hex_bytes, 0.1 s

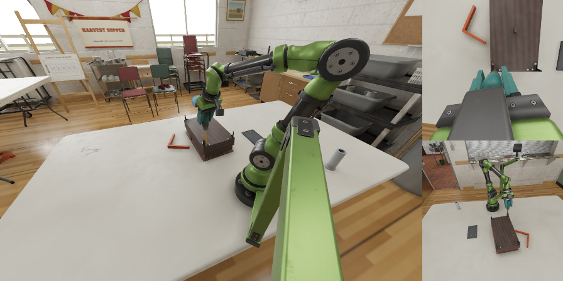R -31 315 576, -22 93 31, 82 0 58, 39. Camera 561, 0 60 80, 100 0 0

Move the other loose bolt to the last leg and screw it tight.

8008017F4800800800B24
